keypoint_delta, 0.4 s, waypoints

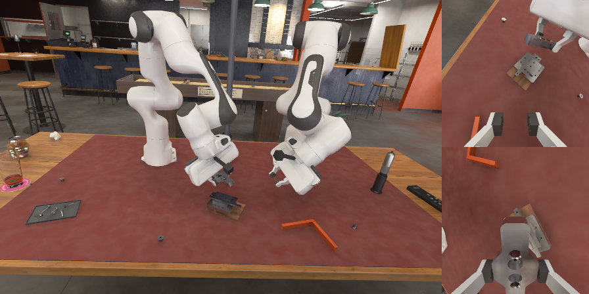R 29 448 721, 45 89 3, -73 39 -57, 50. L 220 421 687, -69 72 -2, -29 -26 92, 30. Camera 597, 3 41 91, 100 -6 0

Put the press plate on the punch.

R539509510422542508451503488 L564502489535533488571541512
